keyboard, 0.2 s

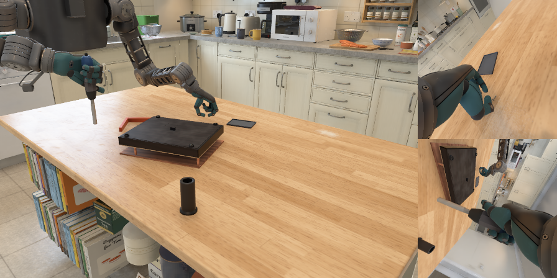R -286 212 915, 84 33 -42, 44 4 90, 0, tips 65 96 78, 21 32 75, 5 29 62, -11 30 64. L -14 488 1435, -2 100 -1, -98 -2 -22, 2, tips 18 -34 107, 19 -59 107, 7 -44 74, -10 -41 66. Base. Camera 521, 0 38 92, 100 1 0

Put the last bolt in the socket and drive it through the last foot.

L> d2 r3 s1 k1 e8
